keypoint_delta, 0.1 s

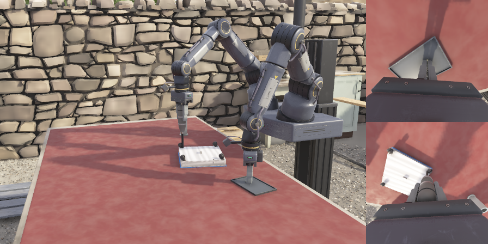R -10 355 1556, 0 100 0, -59 0 81, 36. L 238 516 1202, 0 100 0, 20 0 98, 2. Base. Camera 531, 0 24 97, 100 2 0

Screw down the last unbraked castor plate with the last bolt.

R500504500479499529521499471 L499489501499499495500499504 B500500500
